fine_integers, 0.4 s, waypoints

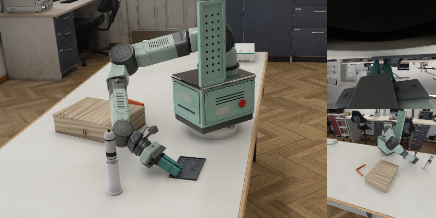R -224 317 22, -72 -51 -47, 62 -78 -12, 13. Camera -1368 1002 772, 81 -46 -37, -51 -86 -5
-22442,31670,2240,23318,9084,-14626,1317

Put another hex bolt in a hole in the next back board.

-22415,31750,2210,23334,9090,-14620,8
